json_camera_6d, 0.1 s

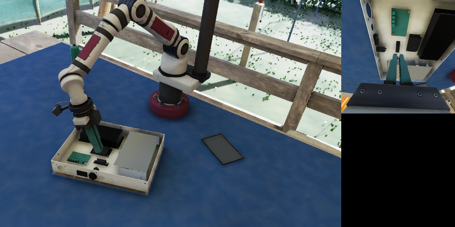R -231 109 986, 18 82 54, 20 -57 80, 6. Camera 768, 9 -81 -58
{"arm": {"position": [-0.231, 0.109, 0.986], "rotation": [-0.961, 0.038, 0.273, 0.205, -0.565, 0.799], "gripper": 0.006}}

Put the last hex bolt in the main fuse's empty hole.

{"arm": {"position": [-0.232, 0.109, 0.987], "rotation": [-0.961, 0.038, 0.273, 0.205, -0.565, 0.799], "gripper": 0.000}}
